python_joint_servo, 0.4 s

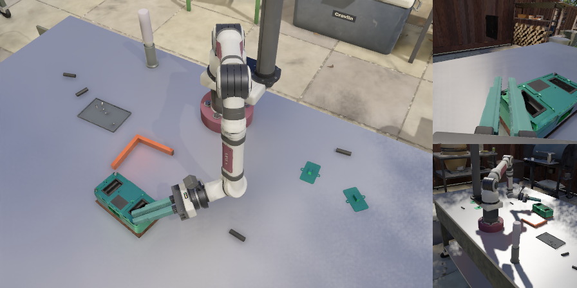R joints -32 65 108 -133 95 -35, 474 23 80, 73 -67 -15, -68 -74 -1, 10. Camera 783 442 936, -54 -34 -77, -52 86 -1
arm.servo_j([-0.558, 1.128, 1.883, -2.318, 1.656, -0.618])
arm.gripper.move(0.010)

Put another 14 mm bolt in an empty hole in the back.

arm.servo_j([-0.526, 0.953, 1.950, -2.098, 1.502, -0.470])
